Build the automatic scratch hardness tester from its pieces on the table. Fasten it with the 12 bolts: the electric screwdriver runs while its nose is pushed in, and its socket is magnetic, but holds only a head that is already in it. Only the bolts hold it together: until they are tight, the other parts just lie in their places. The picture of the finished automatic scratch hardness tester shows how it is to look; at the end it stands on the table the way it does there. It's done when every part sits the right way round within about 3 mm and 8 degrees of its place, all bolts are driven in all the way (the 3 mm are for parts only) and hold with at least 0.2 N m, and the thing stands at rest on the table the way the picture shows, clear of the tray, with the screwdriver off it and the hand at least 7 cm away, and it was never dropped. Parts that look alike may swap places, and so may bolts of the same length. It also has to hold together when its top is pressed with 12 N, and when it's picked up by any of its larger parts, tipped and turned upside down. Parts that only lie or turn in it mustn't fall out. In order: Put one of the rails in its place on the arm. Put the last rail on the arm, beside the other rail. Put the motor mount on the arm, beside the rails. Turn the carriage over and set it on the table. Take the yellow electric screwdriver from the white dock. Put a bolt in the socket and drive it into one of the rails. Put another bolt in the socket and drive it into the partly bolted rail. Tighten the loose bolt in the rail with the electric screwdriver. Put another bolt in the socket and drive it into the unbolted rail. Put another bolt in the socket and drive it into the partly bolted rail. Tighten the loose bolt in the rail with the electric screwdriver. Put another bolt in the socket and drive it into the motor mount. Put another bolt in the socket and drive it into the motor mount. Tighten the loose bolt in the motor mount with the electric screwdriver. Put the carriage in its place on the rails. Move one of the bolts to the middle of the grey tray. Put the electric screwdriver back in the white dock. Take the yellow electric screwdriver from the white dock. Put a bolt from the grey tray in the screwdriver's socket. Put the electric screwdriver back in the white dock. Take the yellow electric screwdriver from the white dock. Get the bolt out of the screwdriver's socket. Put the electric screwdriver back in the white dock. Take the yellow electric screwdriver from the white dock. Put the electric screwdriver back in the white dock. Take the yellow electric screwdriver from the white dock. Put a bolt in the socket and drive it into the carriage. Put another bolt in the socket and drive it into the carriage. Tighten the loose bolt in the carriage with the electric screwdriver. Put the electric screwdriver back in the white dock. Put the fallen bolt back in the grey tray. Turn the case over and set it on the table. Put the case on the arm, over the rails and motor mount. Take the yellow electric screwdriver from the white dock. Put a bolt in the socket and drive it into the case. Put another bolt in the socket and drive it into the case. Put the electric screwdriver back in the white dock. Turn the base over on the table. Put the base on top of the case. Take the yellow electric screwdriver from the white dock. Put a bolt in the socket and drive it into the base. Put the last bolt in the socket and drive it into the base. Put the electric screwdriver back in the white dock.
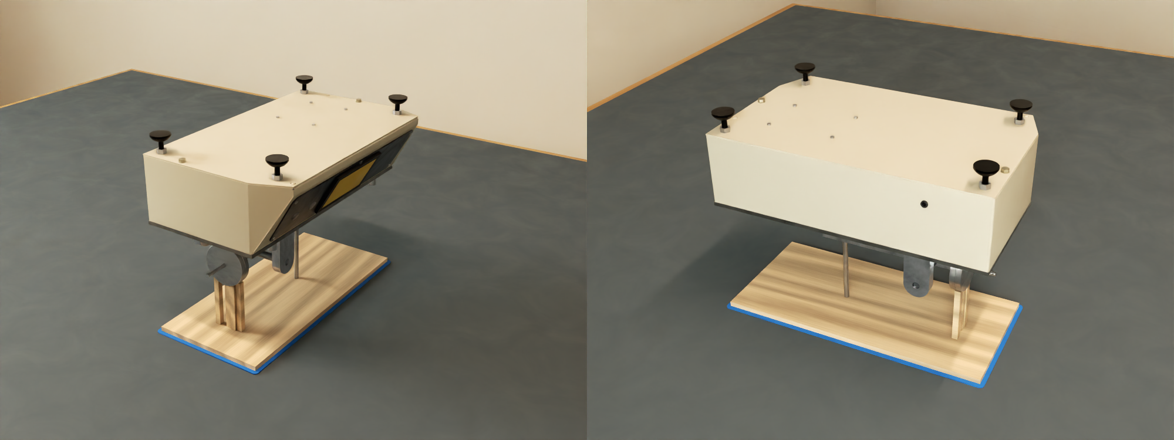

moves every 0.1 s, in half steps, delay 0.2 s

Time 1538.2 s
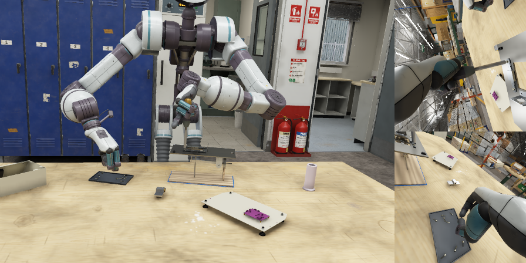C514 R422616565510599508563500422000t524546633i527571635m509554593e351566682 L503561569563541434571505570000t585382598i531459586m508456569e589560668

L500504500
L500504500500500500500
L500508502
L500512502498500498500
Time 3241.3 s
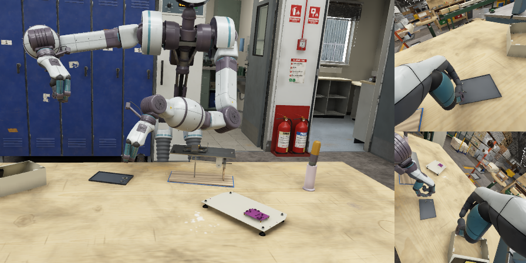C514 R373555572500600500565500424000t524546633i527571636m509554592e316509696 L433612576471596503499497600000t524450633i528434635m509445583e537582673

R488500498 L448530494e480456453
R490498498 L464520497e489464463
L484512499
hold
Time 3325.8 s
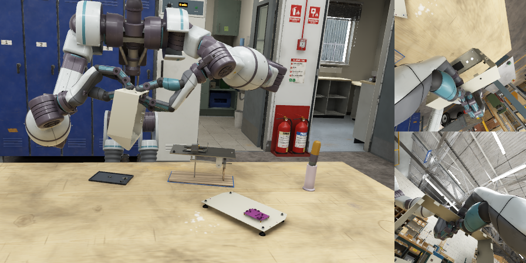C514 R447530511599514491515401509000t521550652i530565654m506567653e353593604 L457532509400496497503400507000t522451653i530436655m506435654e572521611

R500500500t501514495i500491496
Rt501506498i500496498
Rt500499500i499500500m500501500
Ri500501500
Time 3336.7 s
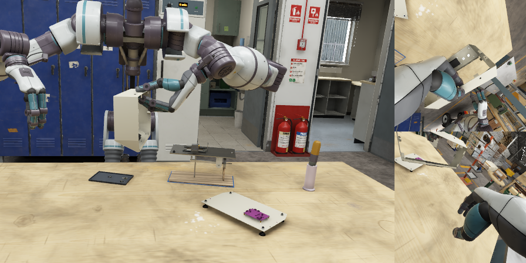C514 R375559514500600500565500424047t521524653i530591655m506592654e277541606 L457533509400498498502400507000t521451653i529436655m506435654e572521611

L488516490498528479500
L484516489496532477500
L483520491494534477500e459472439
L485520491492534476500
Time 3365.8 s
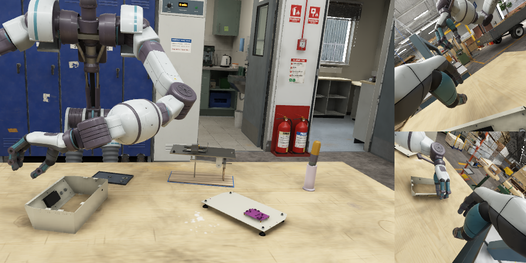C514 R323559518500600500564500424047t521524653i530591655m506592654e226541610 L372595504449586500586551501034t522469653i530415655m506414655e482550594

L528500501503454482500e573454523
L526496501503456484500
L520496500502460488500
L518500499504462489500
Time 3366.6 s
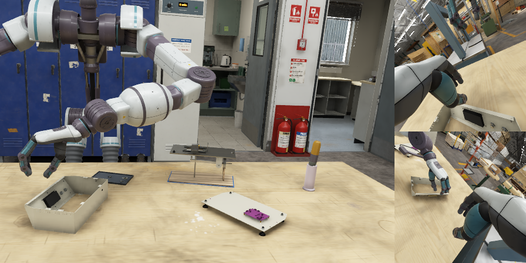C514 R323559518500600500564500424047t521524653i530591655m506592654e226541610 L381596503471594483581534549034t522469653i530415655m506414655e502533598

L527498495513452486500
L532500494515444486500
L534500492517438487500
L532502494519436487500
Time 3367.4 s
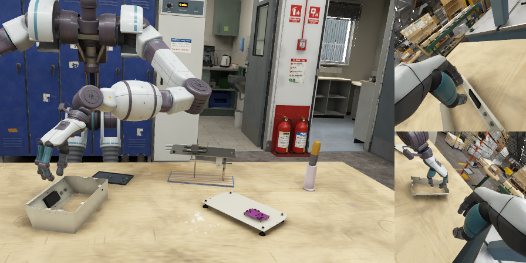C514 R323559518500600500564500424047t521524653i530591655m506592654e226541610 L394596502496600493528508596034t522469653i530415655m506414655e496546602

L536504494525438498500
L538502493524438500500e464504475
L540504495524440504500
L540504495521440506500e480494478
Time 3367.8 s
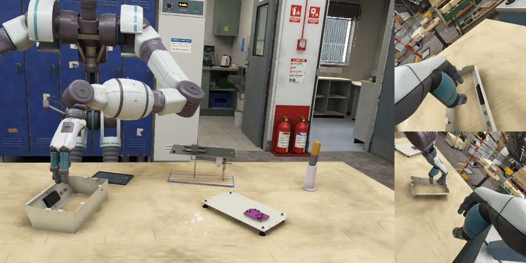C514 R323559518500600500564500424047t521524653i530591655m506592654e226541610 L402597502496600507483492598034t522469653i530415655m506414655e488549598

L541506497521438508500
L543502496520438512500
L543504498520440514500e484512499
L543506500518440515500
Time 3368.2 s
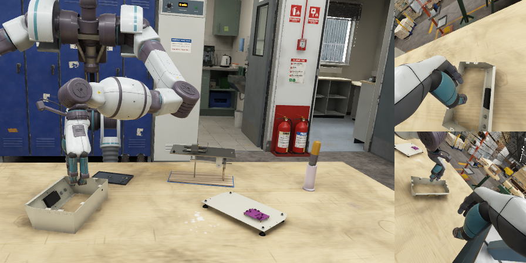C514 R323560518500600500564500424047t521524653i530591655m506592654e226541610 L410597501485597518443477579034t522469653i530415655m506414655e484549594

L541504499513440517500
L540506501511442518500
L538506501509444518500e501520516
L532508502507454516500
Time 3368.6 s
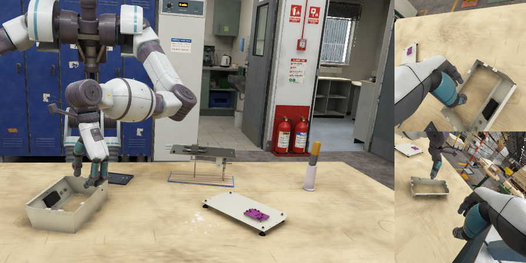C514 R323559518500600500564500424047t521524653i530591655m506592654e226541610 L418598500465592518419460544034t522469653i530415655m506414655e481553596

L522508502504468511500
L512506500501482504500
hold
hold
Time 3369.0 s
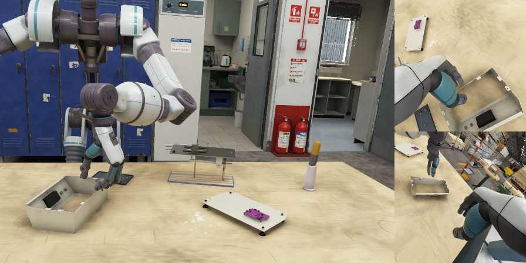C514 R323559518500600500564500424047t521524653i530591655m506592654e226541610 L424599500450586507415449513034t522469653i530415655m506414655e482557600

L498500498500500500500
hold
L500500500
hold
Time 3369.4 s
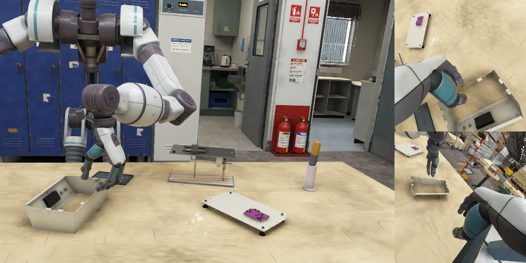C514 R323559518500600500564500424047t521524653i530591655m506592654e226541610 L424600500449586506415449510034t522469653i530415655m506414655e482558600

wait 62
L500506500
L502518500
L502532500
L500544500
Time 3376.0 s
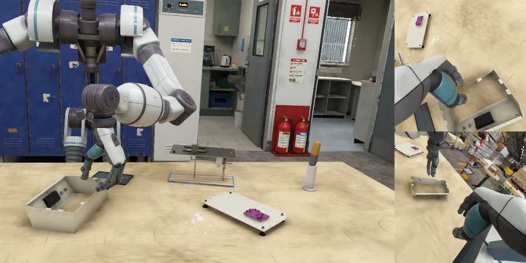C514 R323559518500600500564500424047t521524653i530591655m506592654e226541610 L424600500449586506415449510034t522469653i530415655m506414655e482558600

L498546502
L500538502
L502528500500500500500
L500524498
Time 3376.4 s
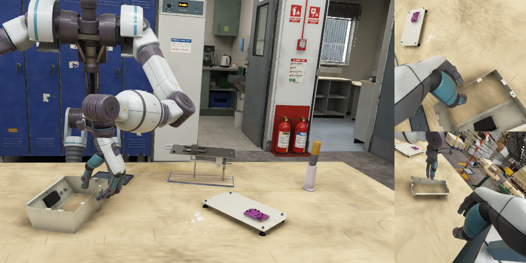C514 R323559518500600500564500424047t521524653i530591655m506592654e226541610 L424608500449586506415449510034t522469653i530415655m506414655e480560602

L500520500e500500502
L500514500
L502506498
L500506500
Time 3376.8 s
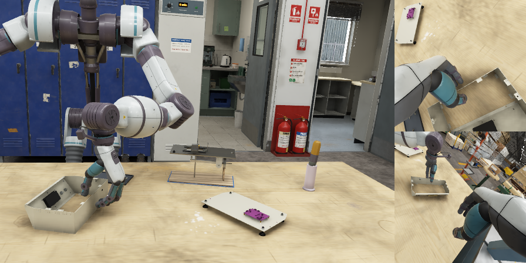C514 R323559518500600500564500424047t521524653i530591655m506592654e226541610 L424614500449586507415448510034t522469653i530415655m506414655e479562602

hold
Lt500497500i500502500m500502500
Lt500494500i500505500m500505500
Lm500505500
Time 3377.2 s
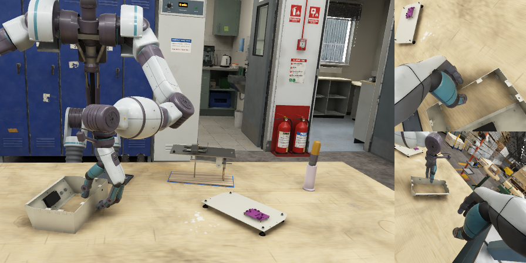C514 R323559518500600500564500424047t521524653i530591655m506592654e226541610 L425615500449586506415449510034t522469653i530415655m506414655e479562602

Lt500495500i500505500m500505500
Lt500496500i500505500m500505500
Lt500496500i500505500m500505500
Lt500496500i500505500m500506500
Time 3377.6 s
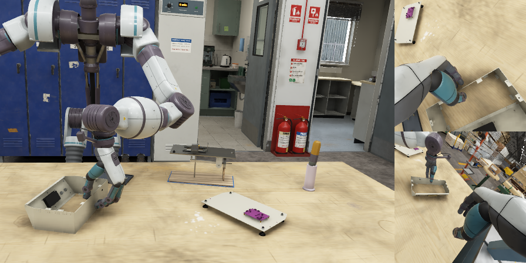C514 R323559518500600500564500424047t521524653i530591655m506592654e226541610 L425615500449586506415449510022t522463653i530421655m506420655e479562603

Lt499496500i500505500m500506500
Lt499496500i500505500m500506500
Lt500495500i500506500m500506500
Lt500495500i500506500m500506500
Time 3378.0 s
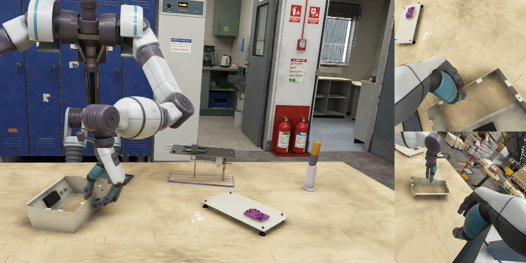C514 R323559518500600500564500424047t521524653i530591655m506592654e226541610 L425615500449586506415449510011t522458653i530427655m506427655e479562603

Lt500495500i500506500m500503500
Lt500497499i500503499m500502499
Lt501489496i500506497m500504497
Lt502482493i500510495m500506496
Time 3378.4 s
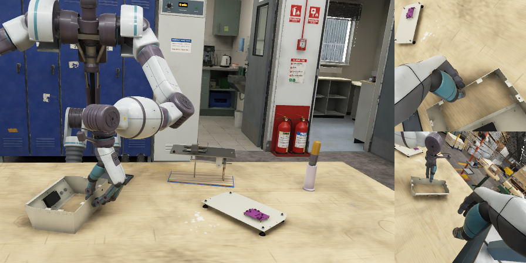C514 R323559518500600500564500424047t521524653i530591655m506592654e226541610 L425615500449586506415449510004t521456654i530432656m506431656e480562603

Lt502481493i499511495m500507496
Li499511496m501508497
hold
hold
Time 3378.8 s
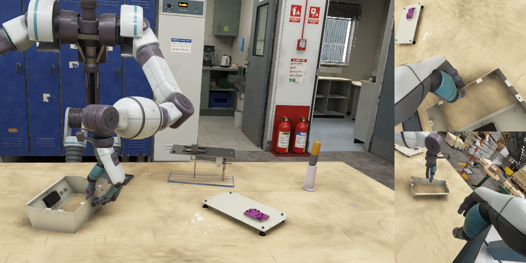C514 R323559518500600500564500424047t521524653i530591655m506592654e226541610 L425615500450586506414449510001t521453653i530433654m505431655e479562602

Lm500508496
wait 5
L500498502
L500490502
L502480502
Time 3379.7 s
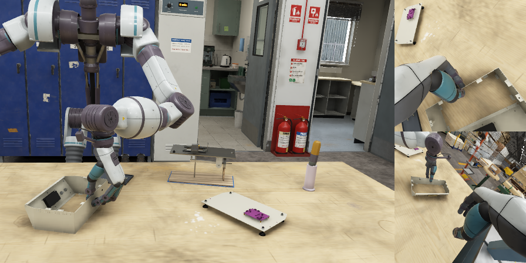C514 R323559518500600500564500424047t521524653i530591655m506592654e226541610 L425615499450586506414450511001t521453653i529433654m505431655e479561602

L509464506502504502500
L520452516502510502500t501483494
L537444529501518504500i500512495
L554442540501528504500
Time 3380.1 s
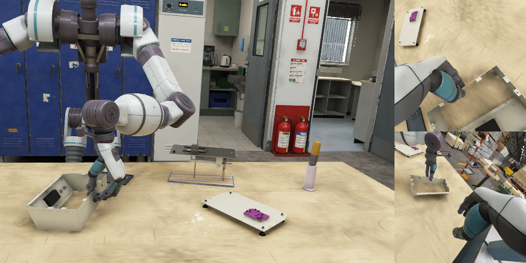C514 R323559517500600500564500424047t521524653i530591655m506592654e226541610 L426610501451587507414450512002t522454653i529432655m505431655e481561602

L564442548501534504500e578470539
L568442553501536504500
L569442555503536505500
L569442555503536505500
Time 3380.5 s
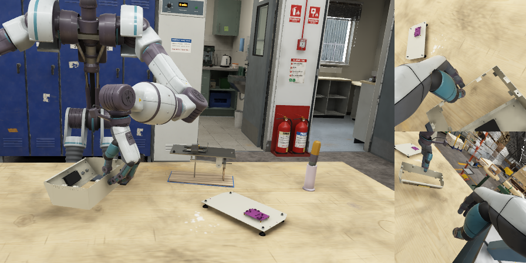C514 R323559518500600500564500424047t521524653i530591655m506592654e226541610 L437599510453587517418451529002t522454653i530432654m505431654e493556608

L569444555503538505500
L569446557503538505500t500483494e568456553
L571446556503538505500
L574450554503538505500
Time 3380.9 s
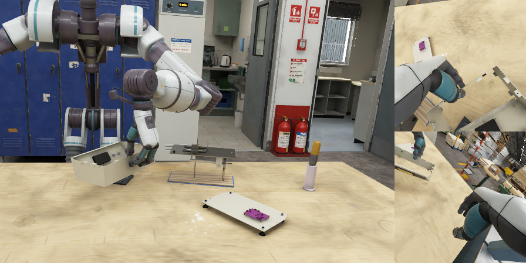C514 R323559518501600500564500424047t521524653i530591655m506592654e226541610 L452587522460587529429450550002t522454653i530432654m505431654e508549618

L575456556503538505500
L575458558504538503500
L574458560504540503500
L572462562504540503500
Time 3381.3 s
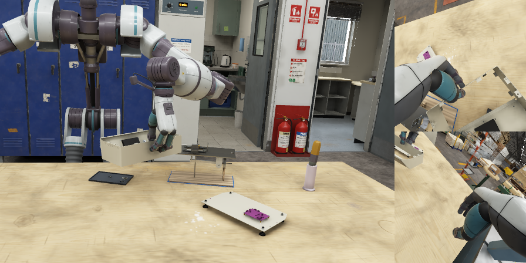C514 R323559518501600500564500424047t521524653i530591655m506592654e226541610 L467577534469587539445450567002t522454653i530432654m505431654e521539630

L574468562504540503500e548446570
L576476565506540503500
L578482565506540503500
L578488565504540503500t500482494
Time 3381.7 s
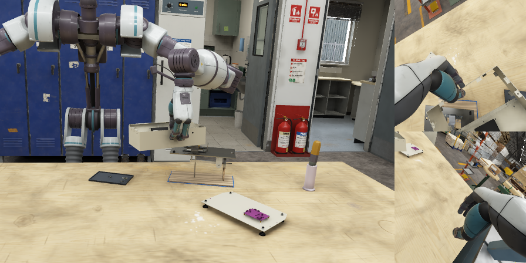C514 R323559518501600500564500424047t521524653i530591655m506592654e226541610 L483571548483587547467450580002t522454653i530432654m505431654e532529645

L574494564504540503500
L568500561504538503500
L556514551504530501500
L544530538504522501500
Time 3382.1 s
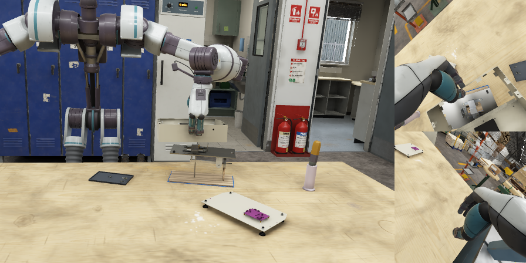C514 R323559518501600500564499424047t521524653i530591655m506592654e226541610 L500569562497587550493450586003t521455653i530432654m505431654e540517662

L524536523506512501500
L511530508
L502518500
hold
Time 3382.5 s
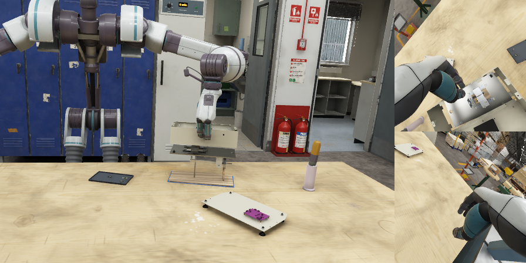C514 R323559518500600500564500423047t521524653i530591655m506592654e226541610 L508575569503586551505449586003t521455653i530432654m505431655e542511672

L500496500504500499500
hold
hold
hold
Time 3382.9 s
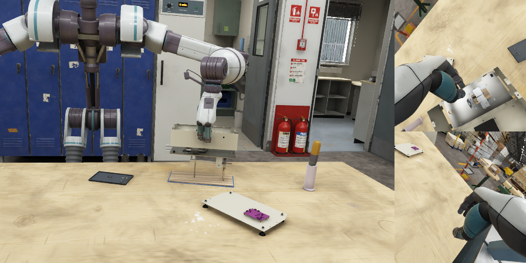C514 R323559518500600500564500424047t521524653i530591655m506592654e226541610 L508577569504586551505449586003t521455653i530432654m505431655e542511672

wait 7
Li500511496
hold
hold
Li499511496
hold
hold
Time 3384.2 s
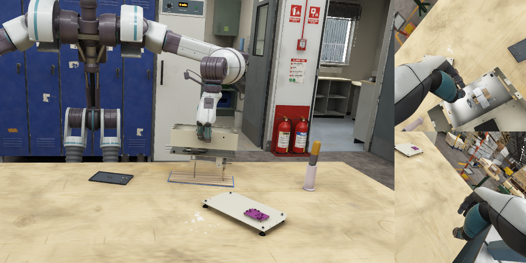C514 R323559518500600500564500424047t521524653i530591655m506592654e226541610 L508577569504586551505449586003t521455653i530432654m505431655e542512672

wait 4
Lm501508497
hold
hold
hold
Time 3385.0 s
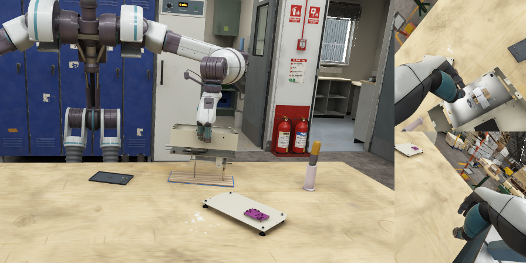C514 R323559518500600500564500424047t521524653i530591655m506592654e226541610 L508577569504586551505449586003t521455653i530432654m505431655e542512672

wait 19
Lt501481493
hold
hold
hold
hold
hold
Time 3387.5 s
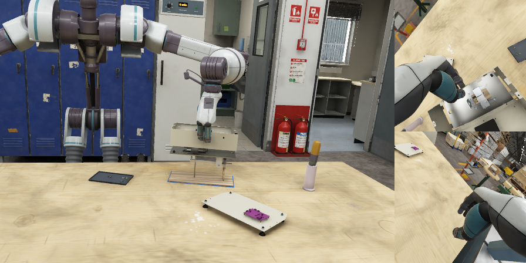C514 R323559518500600500564500424047t521524653i530591655m506592654e226541610 L508577569504586551505449586003t521455653i530432654m506431655e542512672

hold
hold
hold
hold
hold
Lm501508496
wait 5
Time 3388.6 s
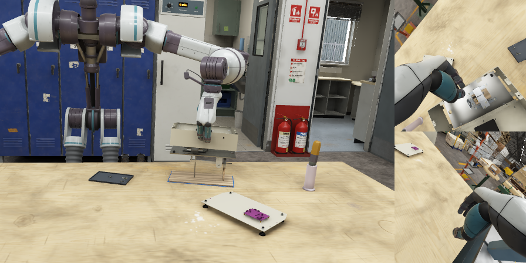C514 R323559518500600500564500424047t521524653i530591655m506592654e226541610 L508577569504586551505449586002t521455653i530432654m506431655e542512672

hold
hold
hold
hold
hold
hold
hold
hold
hold
hold
hold
hold
hold
hold
hold
hold
hold
hold
Lt502481493
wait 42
L498498502504502501500
L498500502504504501500
L499504504504504499500
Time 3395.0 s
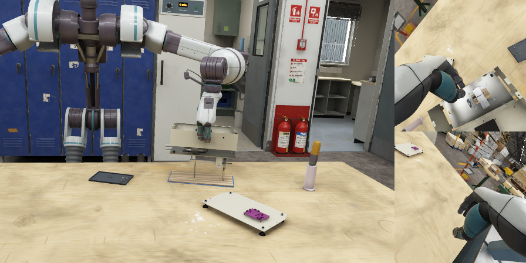C514 R323559518500600500564500424047t521524653i530591655m506592654e226541610 L508577569504586551505449586002t522454653i530432654m506431655e542512672

L501508504504504499500
L501508504504504501500
L500510502504504501500
L500508500
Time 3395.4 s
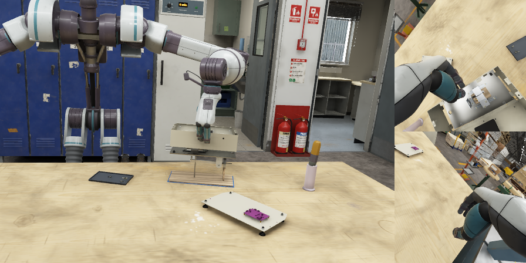C514 R323559518500600500564500424047t521524653i530591655m506592654e226541610 L508578570505586551507448585002t522454653i530432654m506431655e542512672

L500506500
hold
hold
hold
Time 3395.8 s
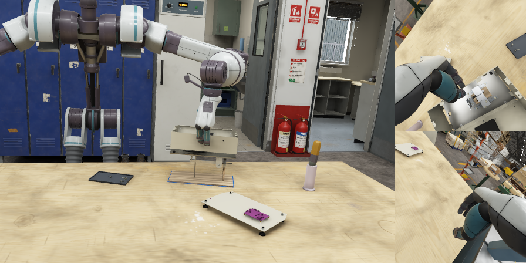C514 R323559518500600500564500424047t521524653i530591655m506592654e226541610 L508580570506586551509448585002t522454653i530432654m506431655e542512672

hold
hold
Lt501481494
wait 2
Lt501481493
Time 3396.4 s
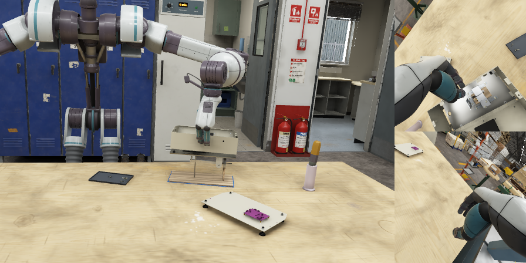C514 R323559518500600500564500424047t521524653i530591655m506592654e226541610 L508580570506586551509448585002t522454653i530432654m506431655e542512672

hold
hold
hold
hold
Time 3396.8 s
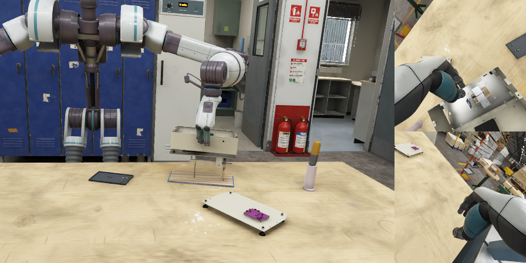C514 R323559518500600500564500424047t521524653i530591655m506592654e226541610 L508580570506586551509448585003t521455653i530432654m506431655e542512672

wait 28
Li499510496
hold
L500498500
L498500500
hold
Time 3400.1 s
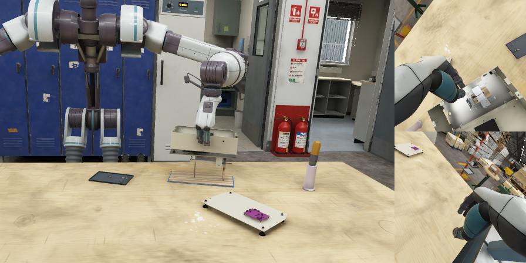C514 R323559518500600500564500424047t521524653i530591655m506592654e226541610 L508580570506586551509448585003t521454653i529432654m506431655e542512672

L498498498
L500498498
L500500498
L500502500
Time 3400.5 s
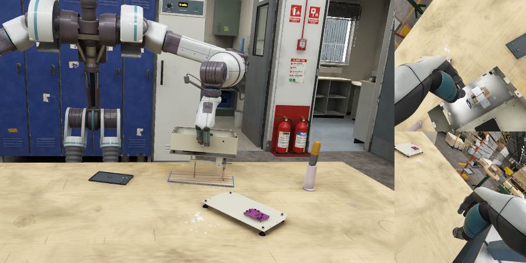C514 R323559518500600500564500424047t521524653i530591655m506592654e226541610 L508581570506586551509448585002t522454653i529432654m506431654e542513672

L498502500
L498504500
L500504500
L500504500
